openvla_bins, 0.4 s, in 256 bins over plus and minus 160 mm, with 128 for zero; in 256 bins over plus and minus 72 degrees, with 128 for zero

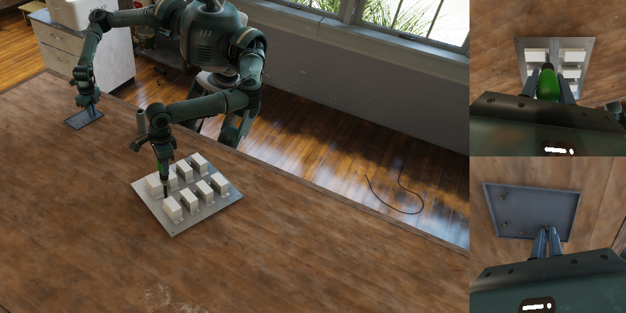R -633 -187 1717, -6 73 68, 32 -63 70, 8. L -230 35 1245, -5 73 68, -42 -64 64, 35. Base. Camera 1091, 5 -73 -68

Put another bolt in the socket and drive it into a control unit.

128 130 130 128 128 128 20 114 81 122 128 128 128 1 128 128 128
